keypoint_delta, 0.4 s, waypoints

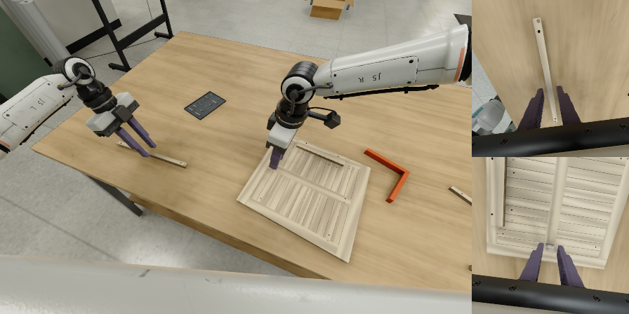R 120 478 324, -1 100 0, -51 0 -86, 30. L -280 493 377, 32 94 -12, 35 0 94, 29. Base. Head 4 55. Camera 531, 0 82 57, 100 0 0

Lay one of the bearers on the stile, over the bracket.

L507519497500500500499500500 B500500500 E499500
